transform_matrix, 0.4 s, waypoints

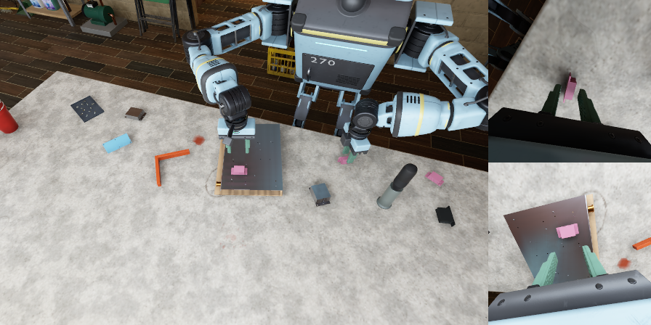R 562 -232 135, 1 0 -100, 32 -95 0, 49. L 393 128 40, 0 0 -100, 88 47 0, 33. Base. Camera 1098 9 857, -55 -23 -81, -34 94 -3
right matrix: 0.949 0.315 0.009 0.562 0.315 -0.949 0.001 -0.232 0.009 0.002 -1.000 0.135; gripper: 0.049
left matrix: -0.469 0.883 0.003 0.393 0.883 0.468 0.005 0.128 0.003 0.005 -1.000 0.040; gripper: 0.033
base: 0.000 0.000 0.000

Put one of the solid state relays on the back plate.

right matrix: 0.949 0.315 0.009 0.562 0.315 -0.949 0.002 -0.232 0.009 0.001 -1.000 0.135
left matrix: -0.469 0.883 0.004 0.393 0.883 0.469 0.004 0.128 0.002 0.005 -1.000 0.016
